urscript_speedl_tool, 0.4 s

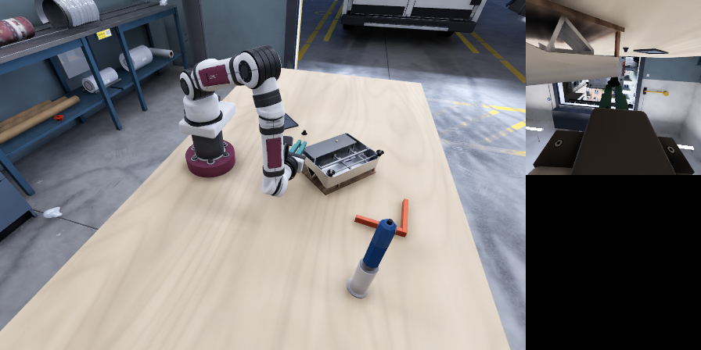R 124 490 706, 39 13 91, -91 -4 40, 6. Camera 591, 0 66 75, 100 0 0

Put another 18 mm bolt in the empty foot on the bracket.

speedl(in_tool([0.001, 0.004, -0.006, 0.00, 0.00, 0.00]), a=5)
rq_move(239)
